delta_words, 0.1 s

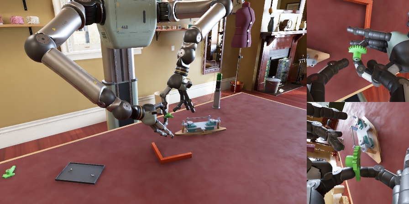R 55 379 817, 78 38 50, -1 81 -59, 3, tips 0 -12 129, 23 87 141, 0 9 128, -23 78 145. L 69 328 811, -30 93 -22, -90 -35 -27, 30, tips 0 25 145, 23 -103 129, 0 -23 146, -23 -102 129. Base. Camera 1256, -1 35 94, 100 2 0

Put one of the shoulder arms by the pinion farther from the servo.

R close 3t500507496i500502499m500488492r500500500 L left 1 down 6 near 1 tipnear 1 ccw 1 tipleft 2 close 1t500500500i500500500m500500500r500499500 B500500500
